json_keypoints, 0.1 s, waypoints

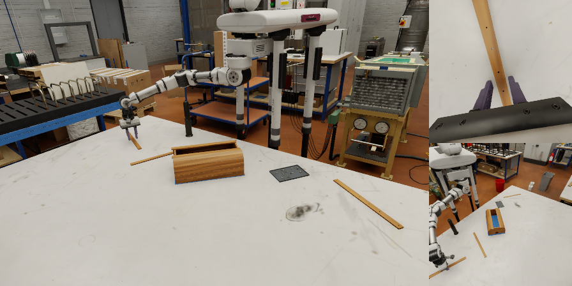R 749 -406 19, 0 0 -100, 100 -6 0, 34. Base. Camera 1110 1150 661, -47 -77 -42, -84 54 -5
{"arm": {"points": [749.1, -406.1, 138.8, 721.6, -404.3, 18.9, 775.5, -407.5, 18.7]}, "base": [0.0, 0.0, 0.000]}

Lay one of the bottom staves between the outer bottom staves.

{"arm": {"points": [750.1, -404.5, 132.8, 722.1, -405.1, 13.0, 776.0, -408.3, 12.6]}, "base": [0.4, 0.6, 0.000]}
